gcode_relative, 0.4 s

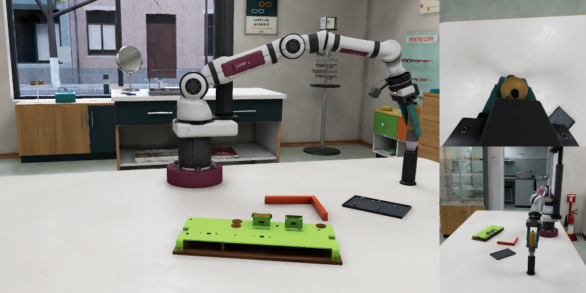R 162 631 164, 7 37 -93, 99 -17 1, 34. Camera 1318 -231 385, -95 22 -20, 23 97 1

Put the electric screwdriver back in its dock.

G91 G1 X1.2 Y0.2 Z-7.4 A-0.4 B0.6 C0.0 S0.3
